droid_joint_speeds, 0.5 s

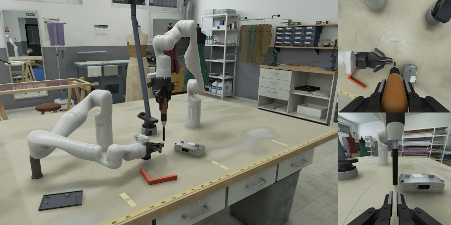R joints -61 107 -69 111 26 51 98, 332 -142 60, -29 94 -16, 95 30 0, 8. L joints 59 29 0 75 0 76 -82, 323 -107 269, 0 0 -100, -39 92 0, 36. Camera 1424 -866 599, -78 56 -27, 58 81 0

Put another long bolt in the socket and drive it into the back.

[0.06, -0.06, -0.02, 0.01, 0.01, -0.06, -0.05, 0.90, 0.04, -0.29, 0.21, 0.43, -0.07, -0.15, -0.77, 0.77]
